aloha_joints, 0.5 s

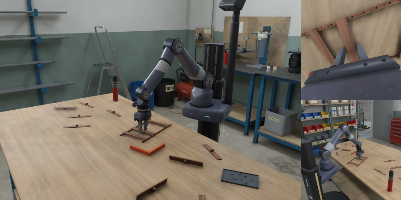R joints 23 54 79 0 47 72, 521 -196 16, 0 0 -100, -100 9 0, 39. Torso joints 455. Base. Camera 1774 553 660, -83 -47 -30, -49 87 0
[0.402, 0.935, 1.387, 0.000, 0.816, 1.258, 0.35, 0.455, 0.000, 0.000, 0.000]

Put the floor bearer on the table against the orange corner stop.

[0.401, 0.937, 1.385, 0.000, 0.818, 1.260, 0.21, 0.455, 0.000, 0.000, 0.000]
